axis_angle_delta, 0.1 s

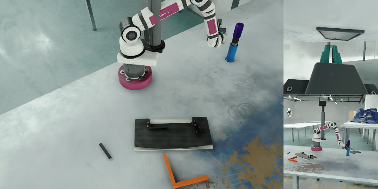R -378 409 46, -89 18 -42, -20 -98 0, 6. Camera 812 264 857, -63 -18 -76, -21 97 -6

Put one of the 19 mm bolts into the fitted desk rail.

position: 3.1 -0.7 2.5; rotation: -0.93 -0.37 -0.01 2.3; gripper: 0.0
